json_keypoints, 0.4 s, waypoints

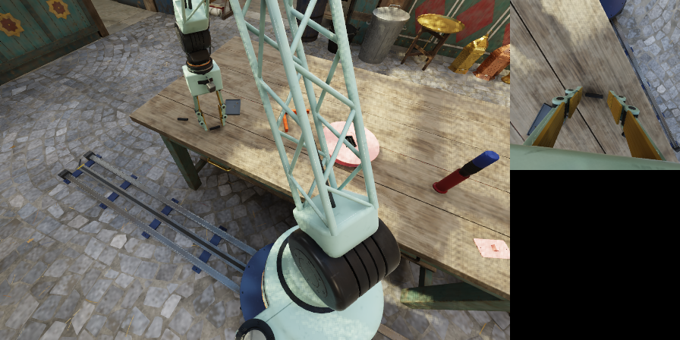R 710 -14 47, -6 1 -100, 13 99 0, 67. Base. Camera 41 174 663, 48 -29 -83, -51 -86 0
{"arm": {"points": [717.2, -14.7, 166.6, 704.7, -57.1, 46.7, 716.0, 29.7, 46.8]}, "base": [0.0, 0.0, 0.000]}

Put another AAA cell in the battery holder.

{"arm": {"points": [714.0, -14.3, 166.5, 700.2, -56.8, 46.8, 711.6, 30.1, 46.7]}, "base": [0.1, 0.1, 0.000]}
